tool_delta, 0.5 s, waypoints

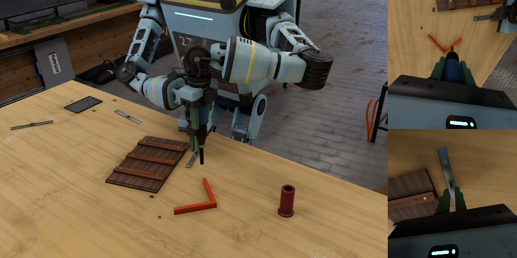R -16 805 1261, 0 100 0, 93 0 -36, 13. L 1 577 1046, 0 100 0, 63 0 77, 35. Base. Camera 836, -2 50 87, 100 3 0

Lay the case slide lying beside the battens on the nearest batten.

R500500515 L500500499500500500465
